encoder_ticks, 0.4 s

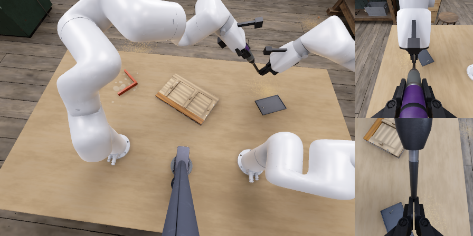R joints 77 -52 -80 130 -27 64 -76, 470 -350 188, 0 45 -89, 100 0 0, 2. L joints 59 19 -15 97 59 42 -82, 469 -213 295, 1 -74 -67, -100 -1 -1, 29. Camera -100 7 785, 41 5 -91, 12 -99 0
2922,1459,1133,3523,1743,2775,1183,2,2720,2264,1879,3151,2724,2524,1117,29

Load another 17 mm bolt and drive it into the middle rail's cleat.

2924,1457,1136,3522,1747,2776,1182,0,2715,2258,1879,3153,2725,2532,1114,0
